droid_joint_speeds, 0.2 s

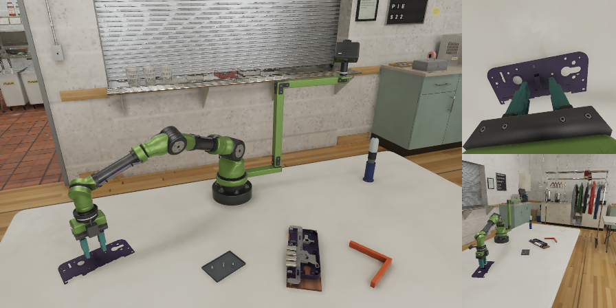R joints 56 62 -23 52 -2 83 -121, 237 -530 37, 0 0 -100, -37 93 0, 40. Camera 1160 -344 725, -88 26 -40, 29 96 -2

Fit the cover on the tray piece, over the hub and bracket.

[0.00, 0.01, 0.01, 0.00, 0.00, -0.02, 0.01, 0.57]
